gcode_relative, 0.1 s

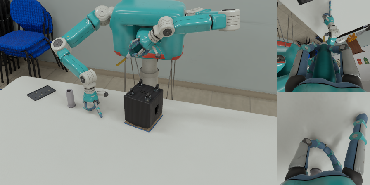R 417 -256 759, 0 0 -100, 79 -62 0, 0, tips 0 -5 111, 92 0 112, 0 6 111, -91 0 112. L 388 -10 1125, -11 -72 -69, 95 12 -28, 26, tips 0 20 122, 20 0 122, 0 -20 122, -21 0 122. Base. Camera 1589 264 1693, -82 -17 -55, -20 98 -1

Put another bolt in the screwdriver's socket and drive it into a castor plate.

T1 M100 (ring) 1.2 0.0 0.9
T2 G91 G1 X0.0 Y0.0 Z0.0 A0.0 B0.0 C0.0 S11.3
